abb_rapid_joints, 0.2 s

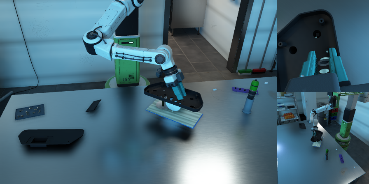R joints 45 67 -100 110 -125 61 -159, 770 186 161, 33 38 -87, 75 -66 0, 24. Torso joints 496. Base. Camera 1741 -161 844, -83 12 -55, 14 99 0
MoveAbsJ [44.8,67.3,-99.9,110.0,-124.7,60.6,-158.8], vmax, fine, tool0;
g_MoveTo 24.1;
Set_torso [495.6];
Set_base [0.0,0.0,0.0];

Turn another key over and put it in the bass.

MoveAbsJ [44.2,67.0,-100.4,109.3,-125.5,60.6,-158.5], vmax, fine, tool0;
g_MoveTo 21.2;
